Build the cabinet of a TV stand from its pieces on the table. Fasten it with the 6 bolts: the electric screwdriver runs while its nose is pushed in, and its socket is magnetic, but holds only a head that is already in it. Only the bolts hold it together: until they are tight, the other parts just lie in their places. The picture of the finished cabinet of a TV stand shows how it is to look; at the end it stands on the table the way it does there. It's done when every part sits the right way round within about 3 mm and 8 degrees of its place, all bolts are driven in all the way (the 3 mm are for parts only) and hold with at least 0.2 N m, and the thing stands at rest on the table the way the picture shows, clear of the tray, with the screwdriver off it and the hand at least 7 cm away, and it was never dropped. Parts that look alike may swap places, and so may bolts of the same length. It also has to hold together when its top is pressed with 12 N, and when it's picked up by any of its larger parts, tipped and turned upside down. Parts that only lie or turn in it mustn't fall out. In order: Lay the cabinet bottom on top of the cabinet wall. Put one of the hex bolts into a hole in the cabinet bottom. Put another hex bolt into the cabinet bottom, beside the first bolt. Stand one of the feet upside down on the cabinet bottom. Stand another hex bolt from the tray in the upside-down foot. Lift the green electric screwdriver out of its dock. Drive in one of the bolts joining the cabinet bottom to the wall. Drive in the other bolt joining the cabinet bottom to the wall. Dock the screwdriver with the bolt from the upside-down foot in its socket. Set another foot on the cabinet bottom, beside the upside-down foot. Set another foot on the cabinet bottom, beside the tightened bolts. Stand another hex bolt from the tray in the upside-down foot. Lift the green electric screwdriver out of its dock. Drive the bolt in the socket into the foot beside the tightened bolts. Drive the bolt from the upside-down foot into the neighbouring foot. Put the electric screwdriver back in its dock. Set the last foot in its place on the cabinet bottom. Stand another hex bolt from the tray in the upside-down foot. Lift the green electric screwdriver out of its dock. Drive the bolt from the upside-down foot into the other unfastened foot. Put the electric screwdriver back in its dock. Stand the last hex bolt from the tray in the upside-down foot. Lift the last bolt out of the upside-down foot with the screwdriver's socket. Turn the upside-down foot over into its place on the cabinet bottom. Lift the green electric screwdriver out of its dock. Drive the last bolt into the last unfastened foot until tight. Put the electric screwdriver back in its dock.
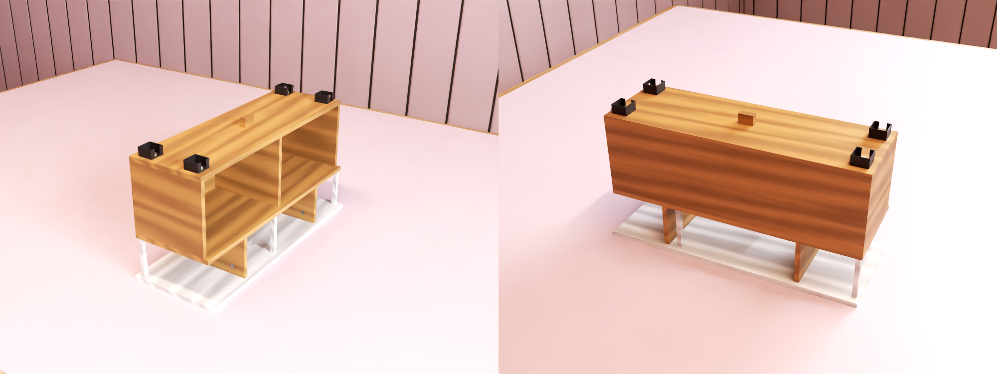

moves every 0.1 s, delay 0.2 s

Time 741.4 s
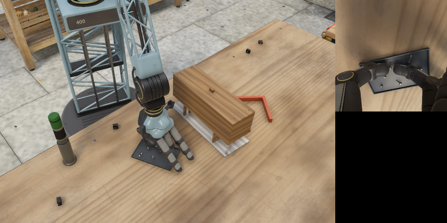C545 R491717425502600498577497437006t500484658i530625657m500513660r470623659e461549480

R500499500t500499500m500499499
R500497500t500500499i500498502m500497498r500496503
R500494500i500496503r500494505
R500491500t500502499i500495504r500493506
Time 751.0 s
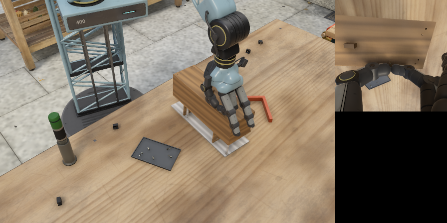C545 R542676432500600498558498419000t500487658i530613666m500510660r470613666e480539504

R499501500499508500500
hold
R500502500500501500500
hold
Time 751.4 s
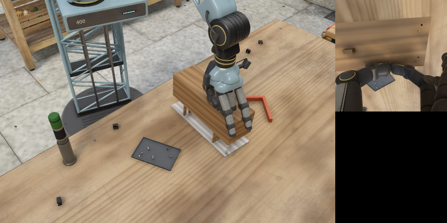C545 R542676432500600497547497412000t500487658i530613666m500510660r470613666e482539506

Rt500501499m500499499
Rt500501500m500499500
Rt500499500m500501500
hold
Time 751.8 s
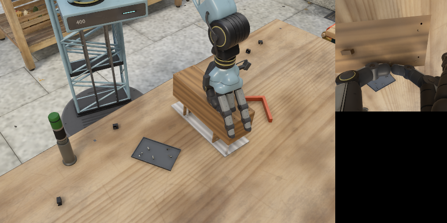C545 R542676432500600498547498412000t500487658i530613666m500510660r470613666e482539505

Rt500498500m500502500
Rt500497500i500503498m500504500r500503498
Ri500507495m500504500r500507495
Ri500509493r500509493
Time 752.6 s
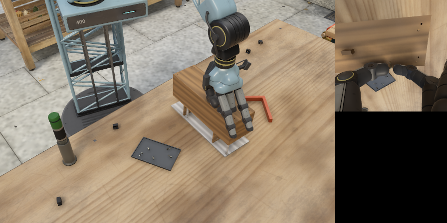C545 R542676432500600497547498412007t500484658i530622660m500514660r470621660e482539506

Ri500503497r500501499
Ri500504496
hold
hold
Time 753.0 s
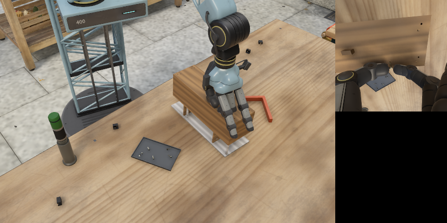C545 R542676432500600497547498412007t500484658i530623658m500514660r470624657e482539506

hold
R499499500501500499500
R499498500502500496500
R498496499505499492500e484496490
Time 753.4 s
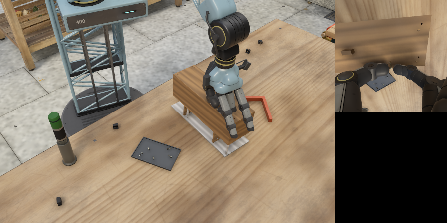C545 R542676432500600498547498412007t500484658i530625656m500514660r470625657e481539505

R496496498509498487500e477497483
R496498498512497482500e473500476
R496499498515496479500e469504470
R496499497516496477500e469510466
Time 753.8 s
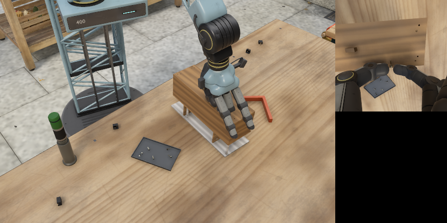C545 R541675432517598508549499413007t500484658i530625656m500514660r470625657e474538500

R497500497517496476500e471516464
R497500497517496475500e469521461
R497501497517496475500
R497501497517497475500
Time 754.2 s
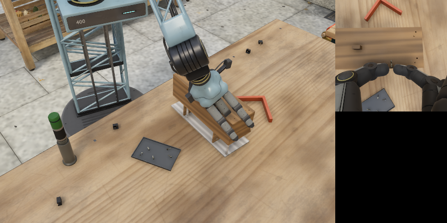C545 R541675432544584530554502416007t500484658i530625656m500514660r470625657e462543486

R497501497516497476500
R498501497515497478500
R498501498513497481500e470539465
R498501499511498484500
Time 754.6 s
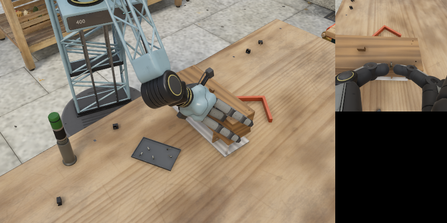C545 R540674431563562546559501419007t500484658i530625656m500514660r470625657e451553473

R499501500508499489500
R501501501505499493500
hold
hold
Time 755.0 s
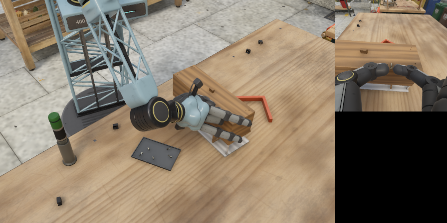C545 R540674431572542555561500421007t500484658i530625656m500514660r470625657e442567462

hold
hold
hold
hold
hold
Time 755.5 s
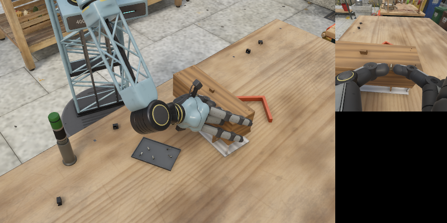C545 R540674431572541556561500421007t500484658i530625656m500514660r470625657e441567461

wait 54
R500501500
R501503500
R502503500
hold
hold
hold
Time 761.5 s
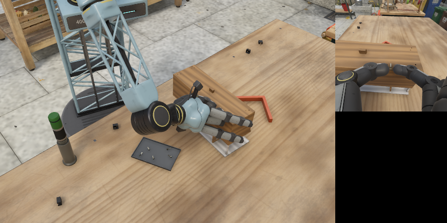C545 R541675431572541556561500421007t500484658i530625656m500514660r470625657e442568461

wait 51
Rt500502500m500498500
R500501501t500505500m500495500
Rm500495500
R500500500t500504500m500495500
Rt500504500m500496500
Rt500500499i500499501m500498499r500499501
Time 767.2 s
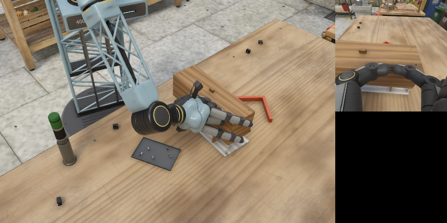C545 R541676431572541556561500421000t500488658i530625656m500510660r470625657e442568461

Ri500495505m500497498r500495504
Rt500501499i500494505m500496498r500494505
Ri500493506r500494505
R500499500i500496503r500494504
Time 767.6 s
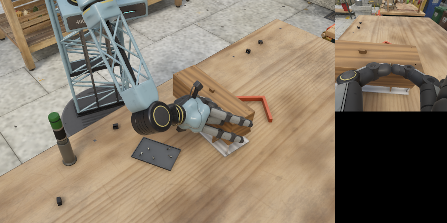C545 R541676431572541556561500421000t500487658i530623658m500509660r470622659e442568461

R500497500i500495503r500495504
R500495500i500496503
R500494500
R500496500
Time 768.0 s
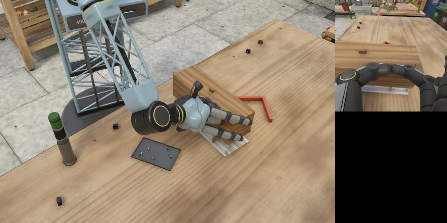C545 R541675431572541556561500421000t500487658i530617663m500509661r470616664e442568461

hold
hold
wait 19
Rt500503498
hold
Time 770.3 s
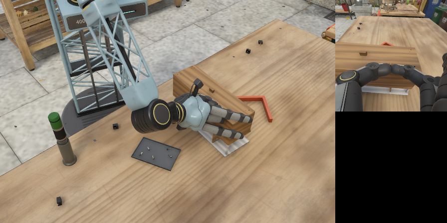C545 R541674431572541556561500421000t500487658i530614665m500509661r470614665e441567462

hold
hold
Rt500502499
hold
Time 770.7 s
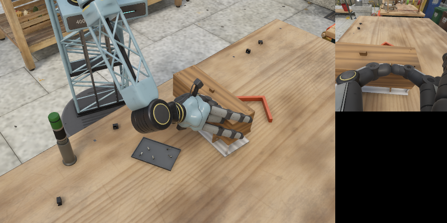C545 R541674431572541556561500421000t500488658i530614665m500509661r470614665e441567462

R499498500t500503499i500499501r500499501
R496491499t500503498i500497502m500496497r500497502
R492483499499500501500i500496503r500496502
R490474504497500504500r500497502
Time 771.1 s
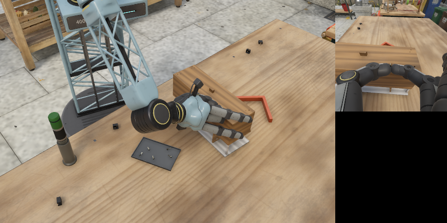C545 R541672431572541556561500421000t500488658i530614666m500509661r470614666e441566462

R491470512495500507500i500496502r500496502
R494471520492500510500r500496502
R495477524489500513500i500498501m500495498
R496483527488500515500i500498501r500498501
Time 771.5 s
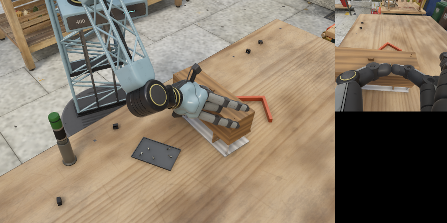C545 R537662435569550552561500421000t500488658i530608669m500509661r470608669e440551471

R495487528488500516500
R495490529489499516500
R496492528488499516500
R497494528488499516500
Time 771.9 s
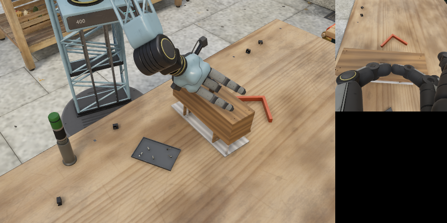C545 R535657446556571542560500420000t500488658i530607670m500509661r470606670e445532489

R496496529488500516500
R495497529488500516500
R495498530488500516500
R495499529488499516500
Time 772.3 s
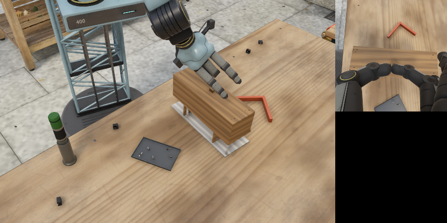C545 R532655457539587529560500420000t500488658i530607670m500509661r470606670e451520507

R495500529488499516500
R495501529488500517500
R496502530488500517500e512491535
R496504530488500516500e510494529
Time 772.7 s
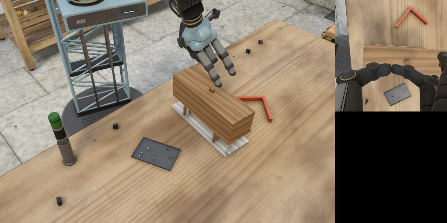C545 R530655469519597514560500420000t500488658i530607670m500509661r470606670e457513524

R496505529488499516500e511496525
R496508529488499516500e515498523
R497512529488500516500e520502519
R496519527488500515500
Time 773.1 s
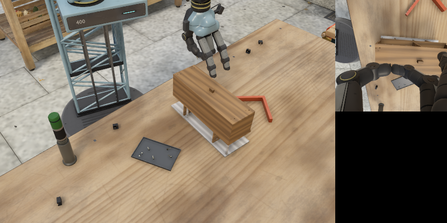C545 R527657481498600498561500420000t500488658i530607670m500509661r470606670e461511535

R496524524490500513500
R497526519494500509500
R498524511497500505500
R499520504
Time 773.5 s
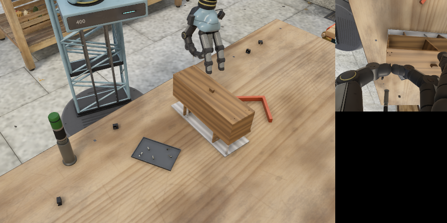C545 R526666490481597485560500420000t500488658i530607670m500509661r470606670e471514541

R500517502
hold
R499503500
hold
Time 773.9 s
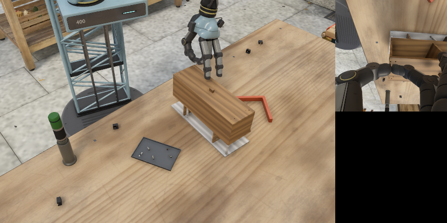C545 R526672491479596484560500420000t500488658i530607670m500509661r470606670e476517540

hold
hold
R500500500
hold
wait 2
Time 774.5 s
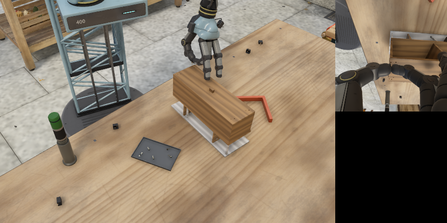C545 R526672491479597484560500420000t500488658i530607670m500509661r470606670e476517540

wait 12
Rm500495497
hold
hold
hold
hold
hold
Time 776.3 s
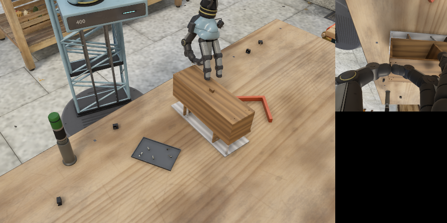C545 R526672491479597484560500420000t500488658i530607670m500509661r470606670e476517540

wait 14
R500501499
hold
R500502499
R500502500
R500502500
R500502500
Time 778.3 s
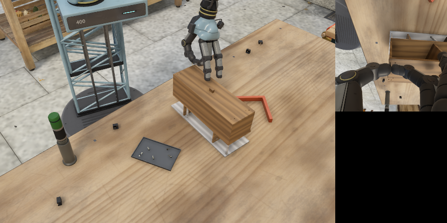C545 R526673491479597484560500420000t500488658i530607670m500509661r470606670e476518540

hold
hold
hold
hold
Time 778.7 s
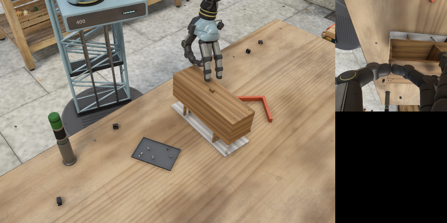C545 R526674491479597484560500420000t500488658i530607670m500509661r470606670e477518540

hold
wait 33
R500501500
R500502500
hold
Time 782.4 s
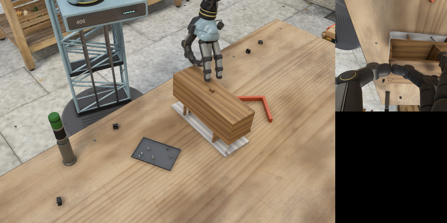C545 R526674491479597484560500420000t500488658i530607670m500509661r470606670e477518540

R499501500
hold
hold
hold
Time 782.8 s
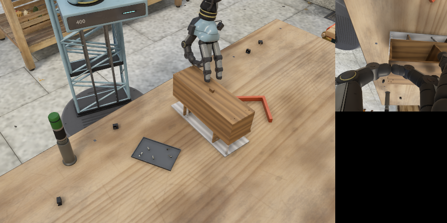C545 R526675491479597484560500420000t500488658i530607670m500509661r470606670e477518539

R500500500
hold
Rt500502499
Rt500501500m500498499
Rt500499500m500501500
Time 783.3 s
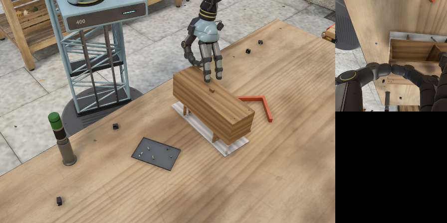C545 R526675491479597484560500420000t500488658i530607670m500509661r470606670e477518539

hold
Rt500497500i500507495m500504500r500507495
Rt500495500i500512492m500505499r500511493
Rt500496500i500514490r500512492
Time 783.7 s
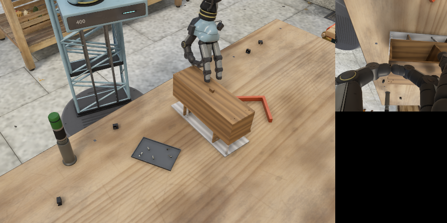C545 R526675491479597484560500420000t500487658i530607670m500510661r470606670e477518539

Ri500511492r500509494
Ri500507494r500508494
Rr500506495
Ri500503498
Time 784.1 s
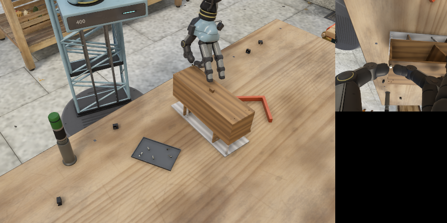C545 R526675491479597484560500420008t500483658i530621660m500514660r470619661e477518539

Rr500502498
hold
hold
hold
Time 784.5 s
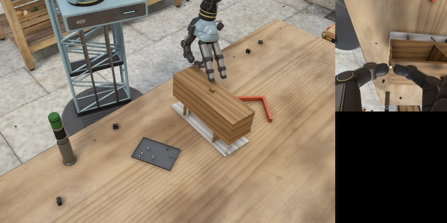C545 R526675491479597484560500420008t500483658i530625657m500515660r470624658e477518539

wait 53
R500498499
R499493498
R496489492500499500500
R491488480500497500500
R485490467501495500500
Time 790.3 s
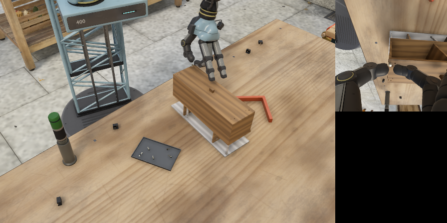C545 R525672490479597484561500420008t500483658i530625657m500515660r470624657e475517539

R481493458502491499500
R479496454503487498500
R479497453504484498500
R480498453504483499500
